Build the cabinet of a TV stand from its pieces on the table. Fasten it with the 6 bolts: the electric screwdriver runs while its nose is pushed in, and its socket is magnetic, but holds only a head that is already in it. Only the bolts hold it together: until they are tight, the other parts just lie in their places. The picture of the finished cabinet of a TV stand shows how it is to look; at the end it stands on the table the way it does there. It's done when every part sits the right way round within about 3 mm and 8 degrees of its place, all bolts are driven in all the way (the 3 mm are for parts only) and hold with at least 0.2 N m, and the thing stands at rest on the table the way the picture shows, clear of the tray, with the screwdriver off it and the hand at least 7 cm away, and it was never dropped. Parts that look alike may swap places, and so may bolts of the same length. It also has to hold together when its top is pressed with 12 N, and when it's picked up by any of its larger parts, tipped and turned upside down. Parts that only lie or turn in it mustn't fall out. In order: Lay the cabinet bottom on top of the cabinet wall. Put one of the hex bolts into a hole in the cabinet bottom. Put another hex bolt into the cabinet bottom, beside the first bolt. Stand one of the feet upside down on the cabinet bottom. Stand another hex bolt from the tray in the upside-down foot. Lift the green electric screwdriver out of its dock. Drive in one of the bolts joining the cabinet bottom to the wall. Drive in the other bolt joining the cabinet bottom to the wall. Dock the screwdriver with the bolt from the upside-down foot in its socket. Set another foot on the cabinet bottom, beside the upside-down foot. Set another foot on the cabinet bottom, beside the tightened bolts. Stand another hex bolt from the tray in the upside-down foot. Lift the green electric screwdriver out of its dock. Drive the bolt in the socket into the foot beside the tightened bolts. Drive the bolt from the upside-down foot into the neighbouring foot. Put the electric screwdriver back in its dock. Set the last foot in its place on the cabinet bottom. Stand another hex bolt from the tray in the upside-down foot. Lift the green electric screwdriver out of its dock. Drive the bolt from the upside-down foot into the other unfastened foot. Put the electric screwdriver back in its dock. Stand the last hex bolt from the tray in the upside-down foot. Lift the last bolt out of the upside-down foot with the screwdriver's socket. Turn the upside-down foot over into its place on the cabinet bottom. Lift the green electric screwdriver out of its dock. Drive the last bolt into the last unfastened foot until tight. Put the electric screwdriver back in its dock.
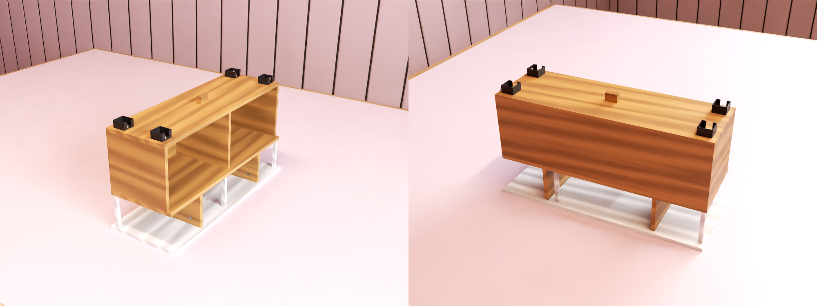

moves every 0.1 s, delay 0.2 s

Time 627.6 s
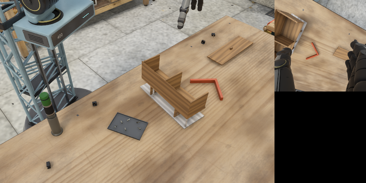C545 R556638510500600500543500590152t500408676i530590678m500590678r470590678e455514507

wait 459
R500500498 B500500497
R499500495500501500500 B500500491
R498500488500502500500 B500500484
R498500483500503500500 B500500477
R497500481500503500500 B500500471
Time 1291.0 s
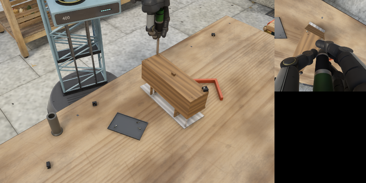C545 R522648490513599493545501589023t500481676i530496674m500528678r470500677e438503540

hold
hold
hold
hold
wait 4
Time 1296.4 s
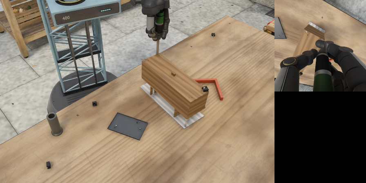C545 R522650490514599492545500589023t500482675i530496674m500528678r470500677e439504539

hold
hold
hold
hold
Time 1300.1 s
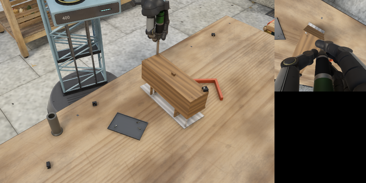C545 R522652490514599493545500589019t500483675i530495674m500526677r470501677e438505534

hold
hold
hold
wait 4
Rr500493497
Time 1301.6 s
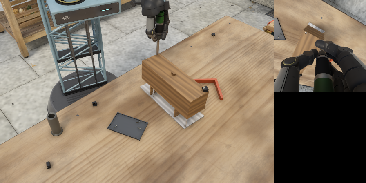C545 R522652490514599493545500589019t500483675i530495674m500526677r470500677e438505534

hold
hold
hold
hold
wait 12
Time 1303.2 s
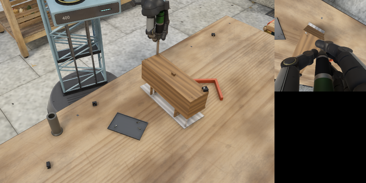C545 R522651490514599493545500589019t500483675i530495674m500526677r470500677e438505534

hold
hold
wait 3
R500500500
R500498501
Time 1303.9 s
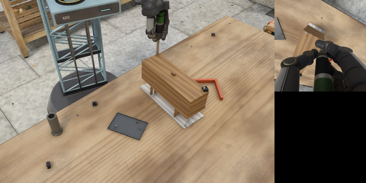C545 R522651490514599493545500589019t500483675i530495674m500526677r470500677e438505534

R498498497503500498500m500482494
R496501492508500496500
R493502486513500494500e489507474
R492503482517500493500e490510469
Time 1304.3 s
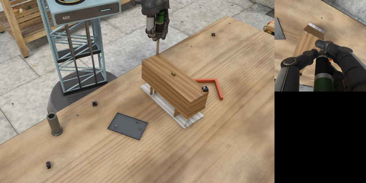C545 R522651489515599496545497589019t500483675i530495674m500525677r470500677e435505532

R492505481518500492500
R492506480518500492500
R492506482517500492500
R493507485516500493500r500494497e484521458
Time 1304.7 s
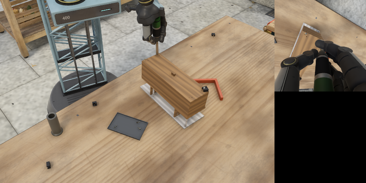C545 R519652483525595518544473586019t500483675i530495674m500526678r470500677e430510518

R494504489511500495500m500481494
R497501494
R498497498t500514494
R499495499
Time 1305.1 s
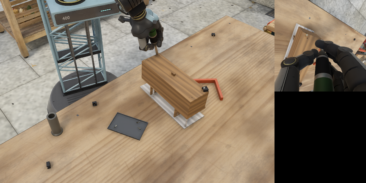C545 R516654478533588535540453579020t500483675i530495674m500526678r470499676e425516506

R499495498
R499495498
R500494498
R499493497
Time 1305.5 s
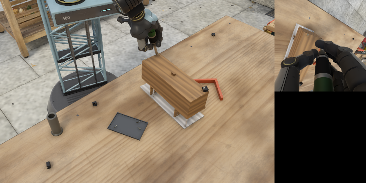C545 R516653478533588535540453579020t500483676i530495674m500525678r470499676e425516507

hold
hold
R500499500
hold
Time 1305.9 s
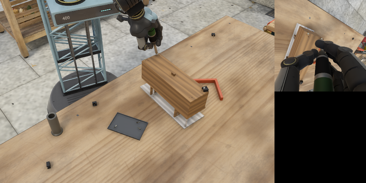C545 R516651477533588535541453579020t500483676i530495674m500525678r470499676e424515507

hold
Rr500495498
hold
Rt500515494
hold
hold
hold
hold
hold
hold
Rr500496498
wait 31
Rr500497499
hold
hold
hold
hold
Rr500496498
hold
hold
Rr500497498
hold
hold
hold
hold
hold
hold
hold
Rr500497499
hold
hold
R500498500
R499494499
R497488499499500500500
R493485501492500504500
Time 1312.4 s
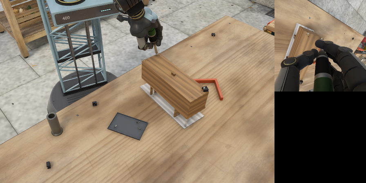C545 R516650477533588535541453579020t500482676i530495674m500525678r470499677e424515508

R491486505483500508500
R490488509477500511500
R487490509474500512500
R487492507478500510500
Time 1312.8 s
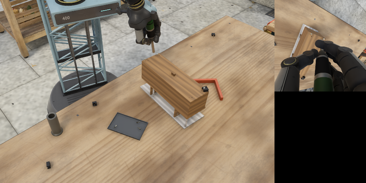C545 R512645478524595518544473586020t500483676i530495674m500525678r470499677e427507524

R488494507484500507500
R492499504491500504500
R496504502496500502500
R499505500
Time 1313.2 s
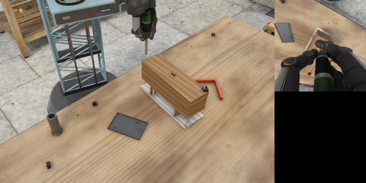C545 R508644480514599495546498589020t500483676i530495674m500526678r470499677e429502540

hold
hold
hold
hold
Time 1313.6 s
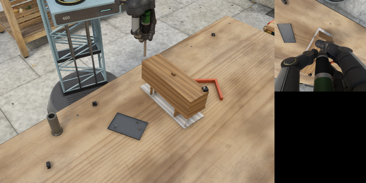C545 R507645480513599494546499589020t500483676i530495674m500526678r470499677e430502540

hold
hold
hold
hold
hold
hold
Rt500516493
hold
hold
hold
hold
hold
hold
hold
hold
hold
hold
hold
Rr500497499
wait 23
Rr500497498
hold
hold
hold
hold
hold
hold
hold
hold
hold
hold
hold
hold
Rr500498499
hold
hold
hold
hold
hold
hold
hold
hold
hold
R500500500
R500502500
R500504500
R500505500
R500504500
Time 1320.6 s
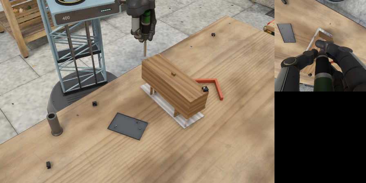C545 R507646480513599494546499589020t500483676i530495674m500526678r470499676e430502539

R500503500
R500502500
R500501500
R500500500
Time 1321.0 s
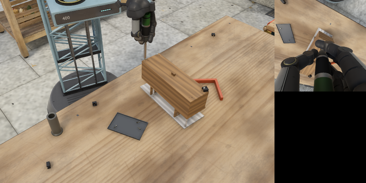C545 R508648480513599494546499589020t500483676i530495674m500526678r470499676e430503537

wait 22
Rr500498500
hold
hold
hold
Rr500497499
hold
hold
hold
hold
hold
hold
Rr500497498
hold
hold
hold
hold
hold
hold
hold
Rr500498499
hold
hold
hold
hold
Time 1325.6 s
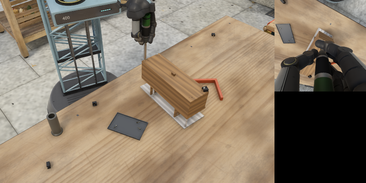C545 R508648479513599494546499589020t500483676i530495674m500526678r470500677e431503537

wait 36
R500500500
R500501500
hold
R500501500
hold
R500501500
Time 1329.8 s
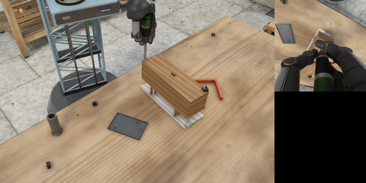C545 R508649479513599494546499589020t500483676i530495674m500526678r470500677e431503537

hold
hold
hold
hold
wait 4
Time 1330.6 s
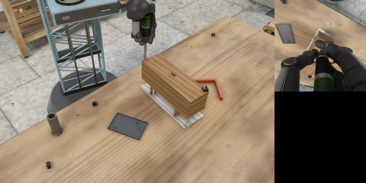C545 R508649479513599494546499589019t500483676i530495674m500526678r470500677e431503537

hold
hold
hold
hold
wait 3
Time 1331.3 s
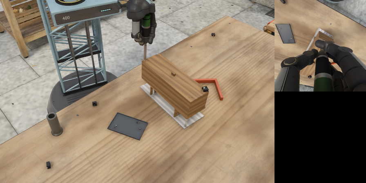C545 R508649479513599494546499589019t500483676i530495674m500526678r470500677e431503537

hold
hold
hold
hold
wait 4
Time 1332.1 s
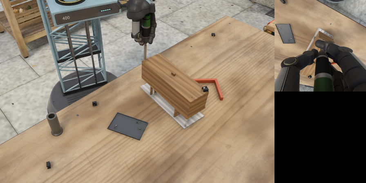C545 R508649479513599494546499589019t500483676i530495674m500526678r470500677e431503537

hold
hold
hold
hold
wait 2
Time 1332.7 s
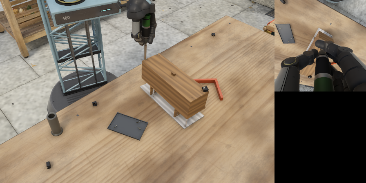C545 R508649479513599494546499589019t500483676i530495674m500526678r470500677e431503537

hold
hold
hold
hold
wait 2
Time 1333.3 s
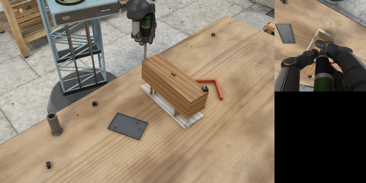C545 R508649479513599494546499589019t500483676i530495674m500526678r470500677e431503537

hold
hold
hold
hold
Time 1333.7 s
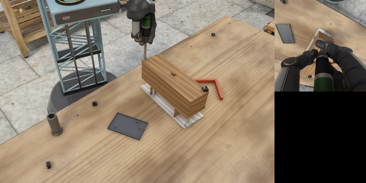C545 R508649479513599494546499589019t500483676i530495674m500526678r470500677e431503537

hold
hold
hold
hold
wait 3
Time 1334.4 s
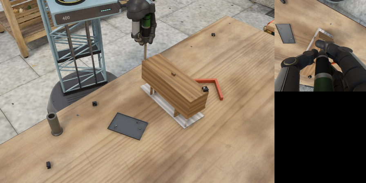C545 R508649479513599494546499589019t500483676i530495674m500526678r470500677e431503537

hold
hold
hold
hold
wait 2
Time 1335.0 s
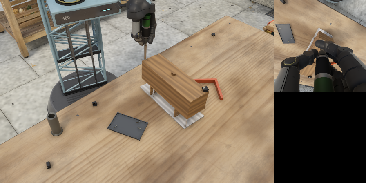C545 R508649479513599494546499589019t500483676i530495674m500526678r470500677e431503537

hold
hold
hold
hold
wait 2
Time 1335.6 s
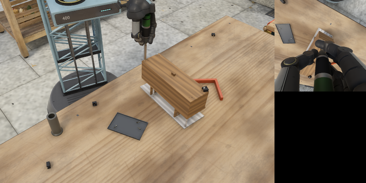C545 R508649479513599494546499589019t500483676i530495674m500526678r470500677e431503537

hold
hold
hold
hold
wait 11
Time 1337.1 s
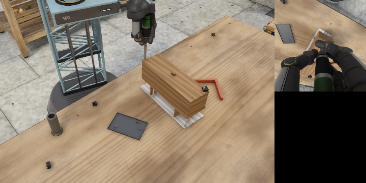C545 R508649479513599494546499589019t500483676i530495674m500526678r470500677e431503537

hold
hold
hold
hold
R500502501
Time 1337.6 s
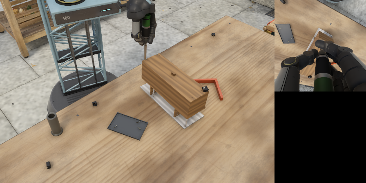C545 R508649479513599494546499589019t500483676i530495674m500526678r470500677e431503537

R500503501r500497499
R500503500
R499503500
R500503500
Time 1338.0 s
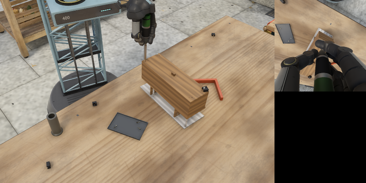C545 R508649480513599494546499589019t500483676i530495674m500526678r470500677e431503537

R500503500
R500503500
hold
R500503500
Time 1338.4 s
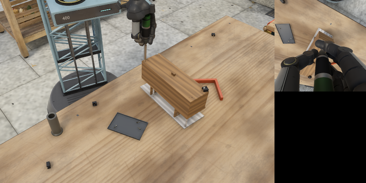C545 R508650479514599494546499589019t500483676i530495674m500526678r470500677e431503536

hold
R500503500
R500503500
hold
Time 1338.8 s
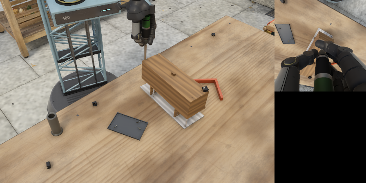C545 R508650479513599494546499589019t500483676i530495674m500526678r470500677e431503536

R500504500
hold
hold
hold
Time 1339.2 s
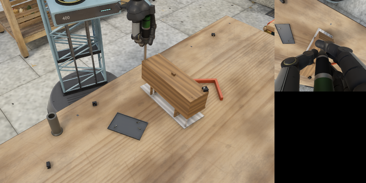C545 R508651479513599494546499589019t500483676i530495674m500526678r470500677e431503535

hold
hold
hold
Re497501494
